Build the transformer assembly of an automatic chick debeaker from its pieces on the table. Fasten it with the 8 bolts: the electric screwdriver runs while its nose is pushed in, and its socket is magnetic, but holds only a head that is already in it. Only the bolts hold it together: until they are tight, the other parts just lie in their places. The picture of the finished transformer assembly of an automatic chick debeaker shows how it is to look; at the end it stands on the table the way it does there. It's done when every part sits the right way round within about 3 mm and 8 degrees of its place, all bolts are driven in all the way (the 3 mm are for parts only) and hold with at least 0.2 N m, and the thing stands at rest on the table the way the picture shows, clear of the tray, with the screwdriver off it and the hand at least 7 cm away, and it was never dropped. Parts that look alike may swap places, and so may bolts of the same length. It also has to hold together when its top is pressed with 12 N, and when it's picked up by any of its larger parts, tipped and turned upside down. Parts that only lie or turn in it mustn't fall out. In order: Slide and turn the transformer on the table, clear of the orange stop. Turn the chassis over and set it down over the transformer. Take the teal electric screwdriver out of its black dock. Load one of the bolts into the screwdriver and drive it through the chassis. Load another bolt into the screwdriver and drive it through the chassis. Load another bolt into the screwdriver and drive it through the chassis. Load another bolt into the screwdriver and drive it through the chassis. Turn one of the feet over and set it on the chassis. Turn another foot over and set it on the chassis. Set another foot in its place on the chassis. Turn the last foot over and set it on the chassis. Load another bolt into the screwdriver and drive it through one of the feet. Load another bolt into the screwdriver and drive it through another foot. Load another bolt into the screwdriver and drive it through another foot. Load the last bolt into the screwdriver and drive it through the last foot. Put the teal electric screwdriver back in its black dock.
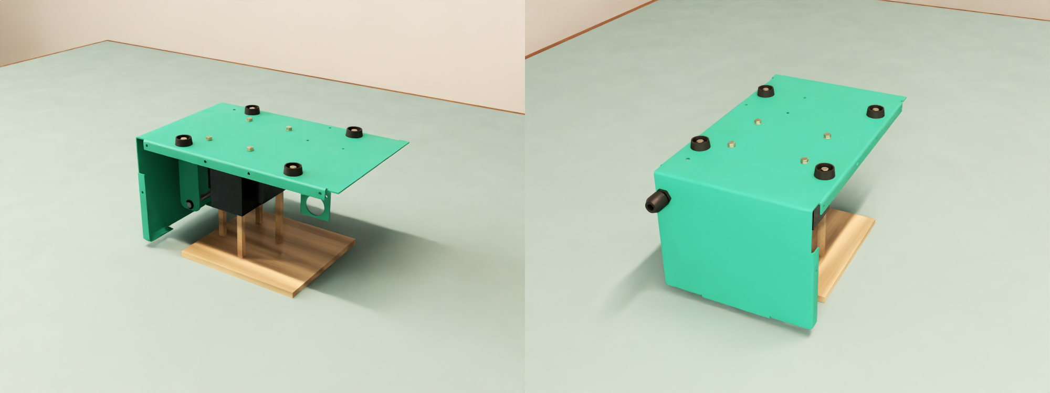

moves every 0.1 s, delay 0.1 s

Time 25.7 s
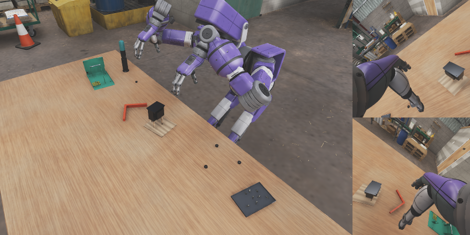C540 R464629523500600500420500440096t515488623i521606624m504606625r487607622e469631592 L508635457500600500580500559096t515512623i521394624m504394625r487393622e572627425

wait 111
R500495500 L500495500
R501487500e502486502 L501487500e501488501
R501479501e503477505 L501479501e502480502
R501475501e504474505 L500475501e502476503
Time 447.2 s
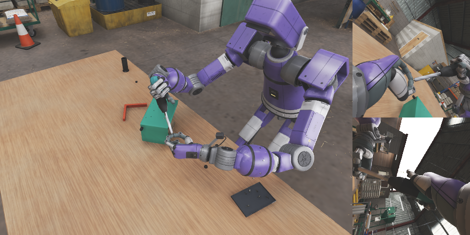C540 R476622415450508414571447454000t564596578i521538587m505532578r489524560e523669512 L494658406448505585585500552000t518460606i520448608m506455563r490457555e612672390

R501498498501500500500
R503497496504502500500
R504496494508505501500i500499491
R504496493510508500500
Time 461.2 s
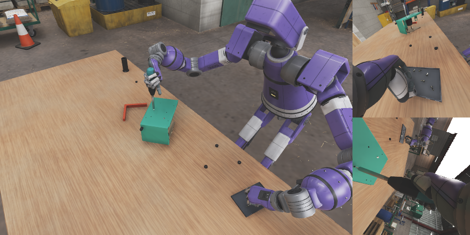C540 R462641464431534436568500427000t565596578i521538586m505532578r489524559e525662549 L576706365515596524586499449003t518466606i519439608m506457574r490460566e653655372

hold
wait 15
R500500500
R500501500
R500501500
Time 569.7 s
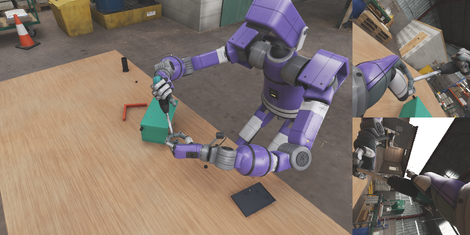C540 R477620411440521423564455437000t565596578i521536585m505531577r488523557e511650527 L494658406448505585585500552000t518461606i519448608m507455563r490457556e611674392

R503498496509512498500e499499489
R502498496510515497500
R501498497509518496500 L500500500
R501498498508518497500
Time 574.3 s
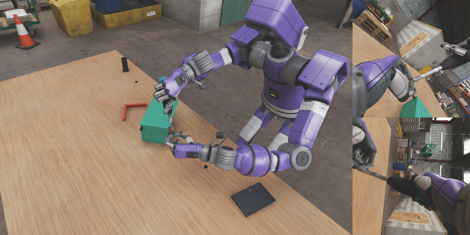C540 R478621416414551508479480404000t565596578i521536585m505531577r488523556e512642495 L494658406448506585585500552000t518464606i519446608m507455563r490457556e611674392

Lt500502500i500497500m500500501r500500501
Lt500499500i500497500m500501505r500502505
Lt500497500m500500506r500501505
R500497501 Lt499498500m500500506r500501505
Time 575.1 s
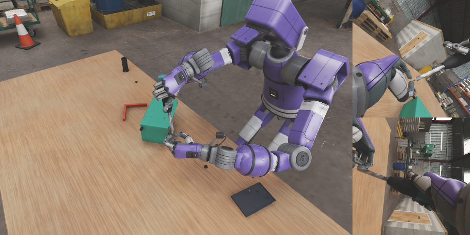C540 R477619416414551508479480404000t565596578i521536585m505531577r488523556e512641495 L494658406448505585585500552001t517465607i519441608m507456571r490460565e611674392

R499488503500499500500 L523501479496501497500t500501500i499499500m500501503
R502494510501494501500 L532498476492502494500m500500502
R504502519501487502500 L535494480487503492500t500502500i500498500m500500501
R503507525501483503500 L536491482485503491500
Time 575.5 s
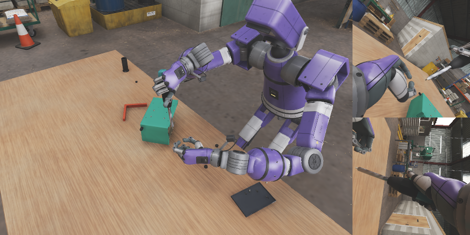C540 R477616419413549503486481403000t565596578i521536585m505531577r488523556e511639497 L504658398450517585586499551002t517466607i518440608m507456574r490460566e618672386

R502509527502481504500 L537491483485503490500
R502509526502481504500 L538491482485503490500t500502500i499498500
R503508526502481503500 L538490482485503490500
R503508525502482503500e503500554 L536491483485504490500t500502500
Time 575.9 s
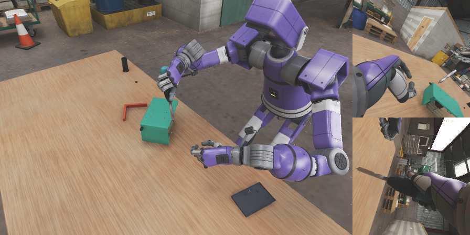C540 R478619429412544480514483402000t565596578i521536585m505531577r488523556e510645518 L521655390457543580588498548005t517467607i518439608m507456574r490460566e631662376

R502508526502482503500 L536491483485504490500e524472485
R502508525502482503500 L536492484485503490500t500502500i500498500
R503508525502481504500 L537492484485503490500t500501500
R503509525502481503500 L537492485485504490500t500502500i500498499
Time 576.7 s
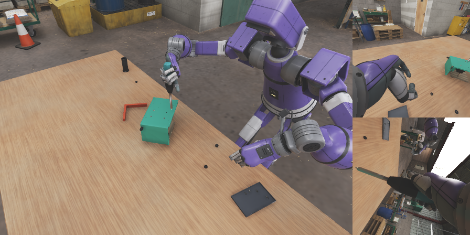C540 R482627450430536438564494424000t565596578i521536585m505531577r488523556e519638559 L554649374482583553590493542011t517471606i518435608m507456574r490460566e651641366

R501525526502484503500 L525495489490503493500
R501527523502486503500 L516497493493502495500
R501524518501490502500
R501515511501494500500
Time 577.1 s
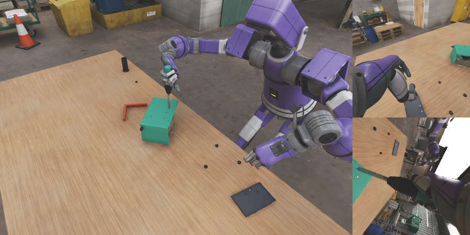C540 R483637460443533425580499440000t565596578i521536585m505531577r488523556e526638569 L563648369490590542591491541013t517473606i518434608m507456574r490460566e657636366

hold
hold
hold
R500500501501500500500
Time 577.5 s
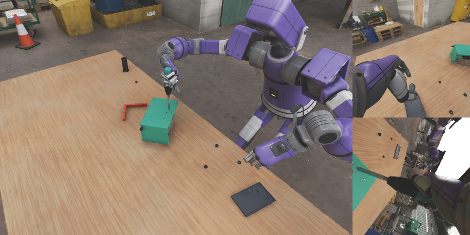C540 R483640461446534423582499443000t565596578i521536585m505531577r488523556e528640570 L563648369491590542591490540013t517473606i518434608m507456574r490460566e657636366

hold
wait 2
R501499500501500500500
hold
hold
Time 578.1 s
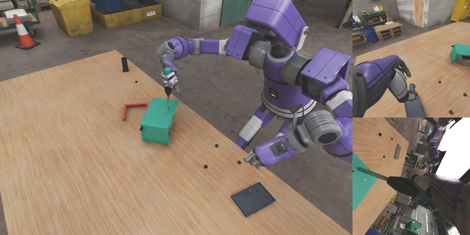C540 R483640461446534423582500443000t565596578i521536585m505531577r488523556e528640570 L563648369491590542591491540013t517473606i518434608m507456574r490460566e657636366

hold
hold
hold
hold
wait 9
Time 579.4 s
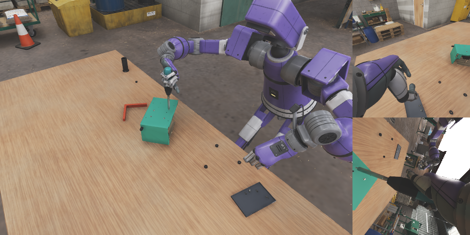C540 R483640461446534423582500443000t565596578i521536585m505531577r488523556e528639570 L563648369491590542591491540013t517473606i518434608m507456574r490460566e657636366

hold
hold
hold
hold
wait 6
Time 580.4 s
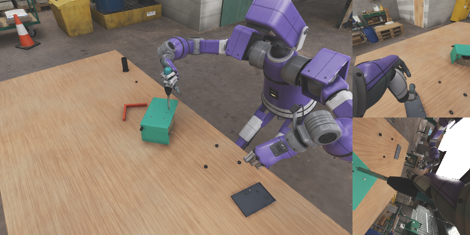C540 R483640461446534423582500443000t565596578i521536585m505531577r488523556e528639570 L563648369491590542591491540013t517473606i518434608m507456574r490460566e657636366

hold
hold
hold
hold
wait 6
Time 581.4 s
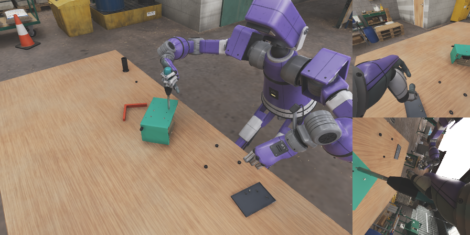C540 R483640461446534423582500443000t565596578i521536585m505531577r488523556e528639570 L563648369491590542591491540013t517473606i518434608m507456574r490460566e657636366

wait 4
R498500499
R496501497
R495501495
R494501495
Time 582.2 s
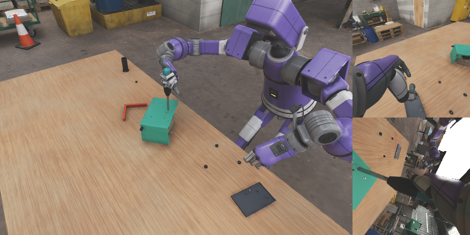C540 R482640461446534423582500443000t565596578i521536585m505531577r488523556e527641569 L563648369491590542591491540013t517473606i518434608m507456574r490460566e657636366

R496502496
hold
R500501500
R501501501
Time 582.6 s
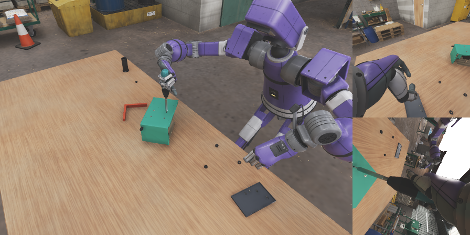C540 R480641459446534423582500443000t565596578i521536585m505531577r488523556e526643566 L563648369491590542591490540013t517473606i518434608m507456574r490460566e657636366

hold
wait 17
R500500501
R500501501
R501501501
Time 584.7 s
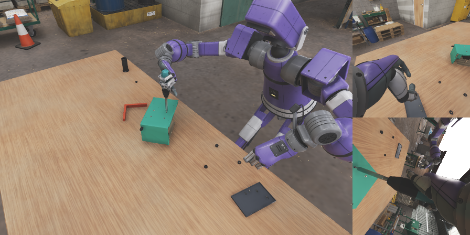C540 R480642459446534423582500443000t565596578i521536585m505531577r488523556e526643566 L563648369491590542591491540013t517473606i518434608m507456574r490460566e657636366

hold
R500500500
R500501500
hold
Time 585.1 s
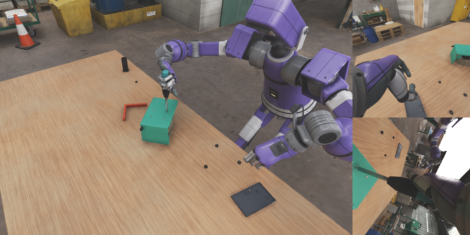C540 R480642459446534423582500443000t565596578i521536585m505531577r488523556e526643566 L563648369491590542591491540013t517473606i518434608m507456574r490460566e657636366

hold
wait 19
R500500500
R500501500
R501502500
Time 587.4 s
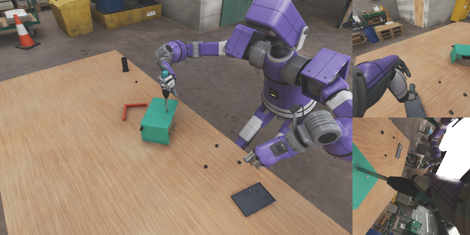C540 R480643459446534423582500443000t565596578i521536585m505531577r488523556e526643566 L563648369491590542591491540013t517473606i518434608m507456574r490460566e657636366

hold
R500501501
R498501501
R497501501
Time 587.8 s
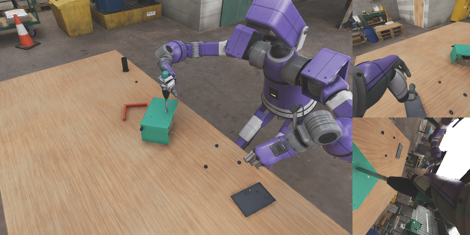C540 R481643459446534423582500443000t565596578i521536585m505531577r488523556e526643567 L563648369491590542591491540013t517473606i518434608m507456574r490460566e657636366

R498501501501500500500
R498500501
hold
R501500500
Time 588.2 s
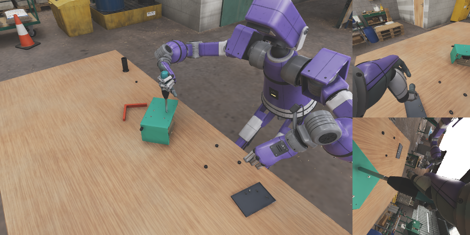C540 R480644460446535423582500443000t564596578i521536585m505531577r488523556e526643566 L563648369491590542591491540013t517473606i518434608m507456574r490460566e657636366

R504500498
R504500497
R504500498
hold
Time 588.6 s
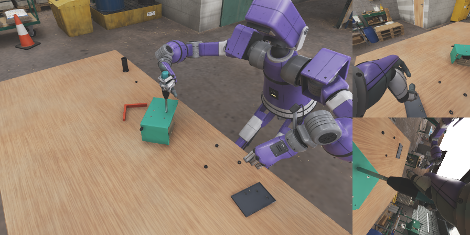C540 R480644459446534423582501442000t565596578i521535585m505531577r488523556e526643566 L563648369491590542591491540013t517473606i518434608m507456574r490460566e657636366

hold
R500500501
R498500503
R498500504
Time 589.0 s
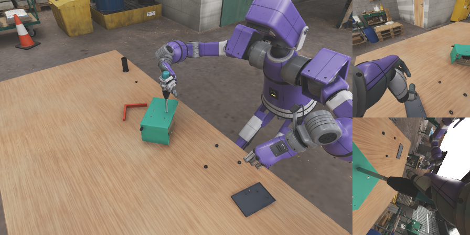C540 R481643459446534423582501443000t565596578i521535585m505531577r488523556e526643566 L563648369491590542591491540013t517473606i518434608m507456574r490460566e657636366

R500500504
hold
hold
R500500500
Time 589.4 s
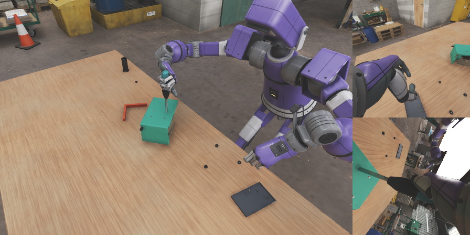C540 R480643460446534423582500443000t564596578i520535585m505531577r488523556e527643567 L563648369491590542591491540013t517473606i518434608m507456574r490460566e657636366

R500500498
R500500498
hold
hold
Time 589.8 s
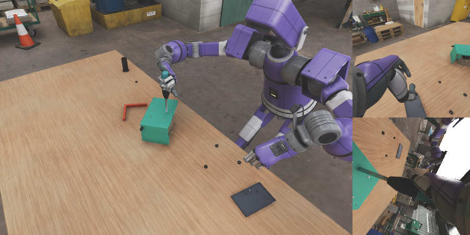C540 R480643459446534423582500443000t565596578i520535585m505531577r488523556e526643566 L563648369491590542591491540013t517473606i518434608m507456574r490460566e657636366

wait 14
R500502500
R500503500
R500504500
R500504500
R500504500
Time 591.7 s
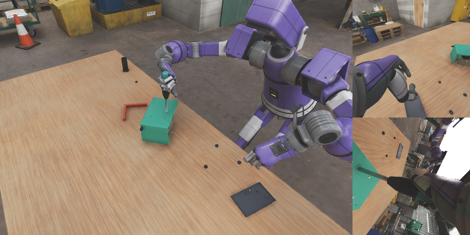C540 R480644459446534423582501443000t565596578i520535585m505531577r488523556e526644566 L563648369491590542591491540013t517473606i518434608m507456574r490460566e657636366

hold
hold
hold
hold
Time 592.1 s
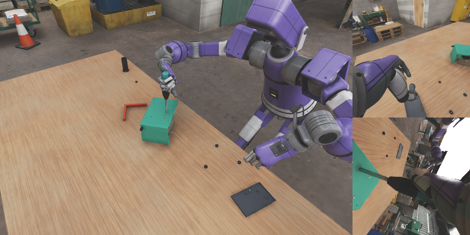C540 R480644459446534423582501443000t565596578i520535585m505531577r488523556e526644566 L563648369491590542591491540013t517473606i518434608m507456574r490460566e657636366

R500503500
hold
hold
R500504500
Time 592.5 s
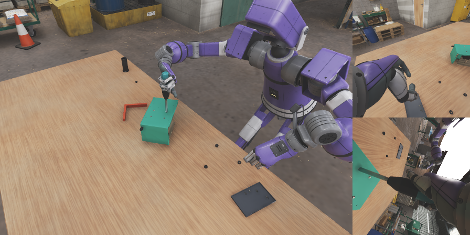C540 R480644459446534423582501443000t565596578i520535585m505531577r488523556e526644566 L563648369491590542591491540013t517473606i518434608m507456574r490460566e657636366

hold
hold
hold
hold
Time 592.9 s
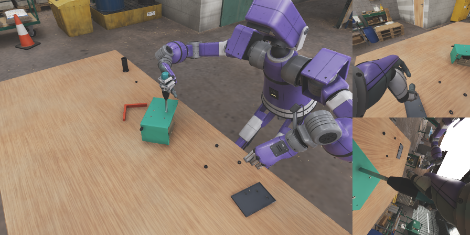C540 R480645459446534423582501443000t564596578i520535585m505531577r488523556e526644566 L563648369491590542591491540013t517473606i518434608m507456574r490460566e657636366

hold
hold
hold
hold
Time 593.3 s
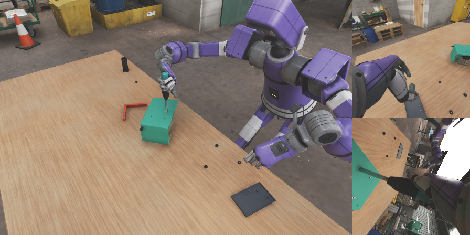C540 R480645459446535423582501443000t564596578i520535585m505531577r488523556e526644566 L563648369491590542591491540013t517473606i518434608m507456574r490460566e657636366

hold
hold
hold
hold
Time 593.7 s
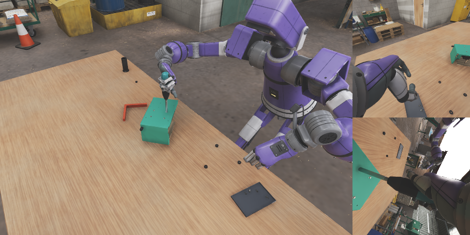C540 R480645459446534423582501443000t565596578i520535585m505531577r488523556e526644566 L563648369491590542591491540013t517473606i518434608m507456574r490460566e657636366

hold
hold
hold
hold
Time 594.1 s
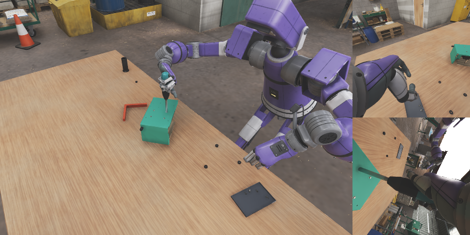C540 R480645459446534423582501443000t565596578i520535585m505531577r488523556e526644566 L563648369491590542591491540013t517473606i518434608m507456574r490460566e657636366

hold
R501503500
hold
R500504500
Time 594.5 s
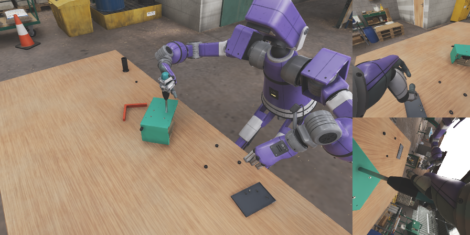C540 R480645459446534423582501443000t565596578i521536585m505532578r488523557e526644566 L563648369491590542591491540013t517473606i518434608m507456574r490460566e657636366

R500504500
hold
hold
R500504500
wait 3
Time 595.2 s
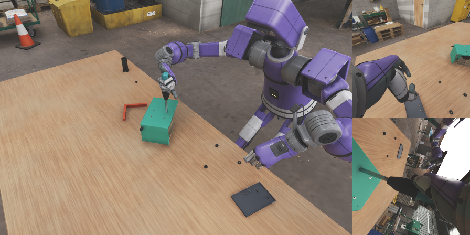C540 R480645459446535423582501443000t565596578i520536585m505531577r488523556e526644566 L563648369491590542591491540013t517473606i518434608m507456574r490460566e657636366

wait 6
R500502500
R500500500
R500499500
R500499500e500497502
R500499500
